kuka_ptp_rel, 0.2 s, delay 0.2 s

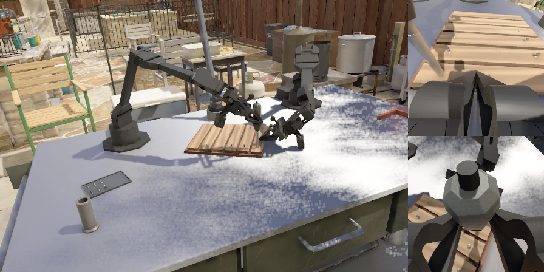R joints 43 27 81 41 42 -63, 430 -7 133, 11 70 -71, 99 -14 1, 31. L joints 35 48 68 57 77 -113, 394 31 32, -50 -65 -57, -80 60 0, 0. Camera 1384 -551 574, -86 29 -41, 35 93 -8

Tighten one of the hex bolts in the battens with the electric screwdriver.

R: GRIP(26.6)
